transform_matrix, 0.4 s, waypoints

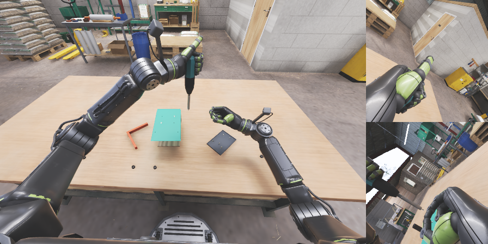R 494 -95 991, -25 96 11, 97 25 1, 0, tips 17 39 106, 19 50 107, 7 44 67, -10 42 60, -22 41 54. L 542 -75 1193, 8 -99 -12, -100 -9 2, 0, tips 65 -96 80, 22 -35 67, 5 -34 70, -11 -34 72, -28 -40 76. Base. Head 2 47. Camera 103 2 1367, 68 2 -73, 3 -100 0
right matrix: 0.019 0.968 -0.250 0.494 -0.111 0.251 0.962 -0.095 0.994 0.010 0.112 0.991; gripper: 0.000; thumb: 0.017 0.039 0.106; index: 0.019 0.050 0.107; middle: 0.007 0.044 0.067; ring: -0.010 0.042 0.060; little: -0.022 0.041 0.054
left matrix: 0.029 -0.996 0.083 0.542 -0.122 -0.086 -0.989 -0.075 0.992 0.018 -0.124 1.193; gripper: 0.000; thumb: 0.065 -0.096 0.080; index: 0.022 -0.035 0.067; middle: 0.005 -0.034 0.070; ring: -0.011 -0.034 0.072; little: -0.028 -0.040 0.076
base: 0.000 0.000 0.000
head: 0.034 0.819

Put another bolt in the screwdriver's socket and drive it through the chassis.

right matrix: -0.038 0.989 -0.144 0.495 0.258 0.149 0.954 -0.098 0.965 -0.001 -0.261 0.925; thumb: 0.018 0.041 0.105; index: 0.020 0.049 0.106
left matrix: 0.050 -0.968 0.247 0.597 -0.130 -0.252 -0.959 0.032 0.990 0.015 -0.138 1.134; index: 0.022 -0.038 0.062; middle: 0.005 -0.037 0.064; ring: -0.011 -0.035 0.067; little: -0.028 -0.040 0.074
